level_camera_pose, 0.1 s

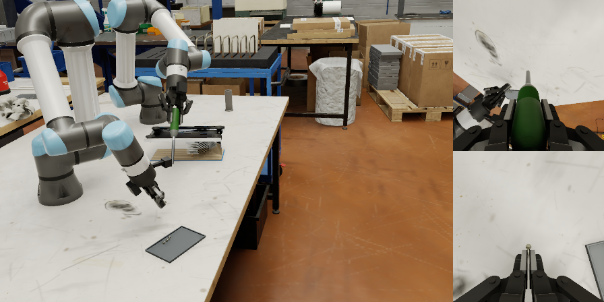R -236 639 1169, 27 91 31, 62 8 -78, 2. L -206 472 1477, -5 81 -59, 81 38 45, 30. Camera 703, -2 38 92, 100 4 0
R441660542527591531562508422002 L449618619495581441581538545030

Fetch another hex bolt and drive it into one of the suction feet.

R437659553530586541571508431000 L450618619485578440577548543000
